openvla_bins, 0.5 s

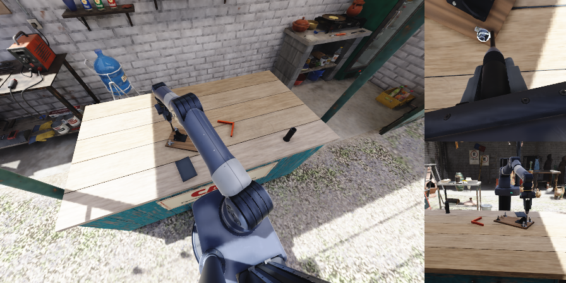R -291 -165 936, -9 46 89, -84 45 -31, 32. Base. Camera 1604, 0 -57 -82

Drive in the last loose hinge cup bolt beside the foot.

128 127 128 128 128 128 0 128 128 128
